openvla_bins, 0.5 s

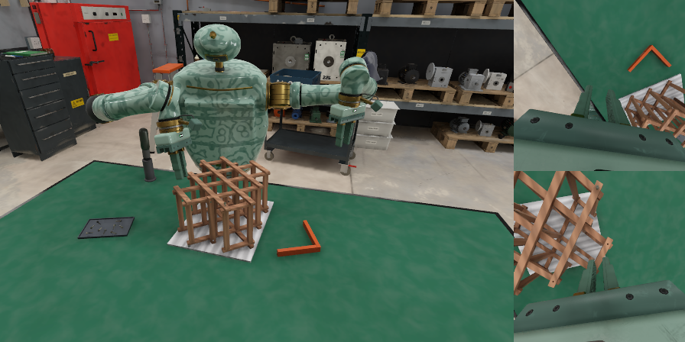R -211 8 828, 15 96 25, -24 28 -93, 13. L 276 -95 948, -2 88 47, -82 26 -51, 26. Base. Camera 628, 2 -88 -47

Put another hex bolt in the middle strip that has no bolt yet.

83 129 154 141 85 179 30 128 128 128 128 128 128 61 128 128 128
